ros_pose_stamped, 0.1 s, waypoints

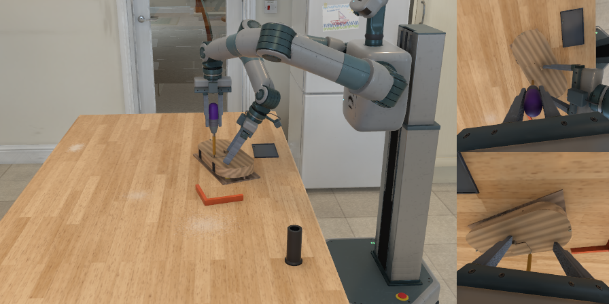R 581 90 831, 53 -8 -85, 16 99 0, 110. L 636 79 950, 0 -1 -100, -100 0 0, 34. Base. Camera 646 1947 1562, -3 -93 -36, -100 4 -1
right_pose: {position: {x: 0.5812, y: 0.0900, z: 0.8306}, orientation: {x: 0.076, y: 0.958, z: -0.021, w: 0.276}}
right_gripper: {position: 0.1099}
left_pose: {position: {x: 0.6360, y: 0.0791, z: 0.9501}, orientation: {x: 0.706, y: -0.708, z: 0.003, w: 0.003}}
left_gripper: {position: 0.0344}
base: {forward: 0.0000, left: 0.0000, turn_left: 0.000}

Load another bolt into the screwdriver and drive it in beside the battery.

right_pose: {position: {x: 0.5809, y: 0.0898, z: 0.8291}, orientation: {x: 0.077, y: 0.958, z: -0.018, w: 0.274}}
right_gripper: {position: 0.1102}
left_pose: {position: {x: 0.6372, y: 0.0770, z: 0.9510}, orientation: {x: 0.704, y: -0.710, z: 0.005, w: 0.002}}
left_gripper: {position: 0.0244}
base: {forward: -0.0002, left: -0.0001, turn_left: 0.000}
